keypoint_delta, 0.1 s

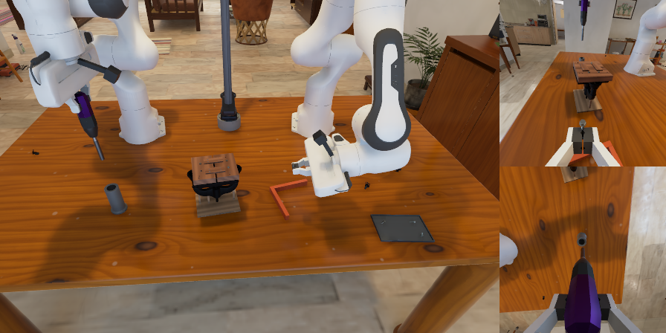R -383 311 614, 1 100 0, -3 0 -100, 32. L 134 505 619, -98 21 1, 0 -7 100, 2. Camera 669, 1 63 78, 100 -1 0

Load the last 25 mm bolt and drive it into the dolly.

R500499500500500491500500509 L488509502495468496494466505
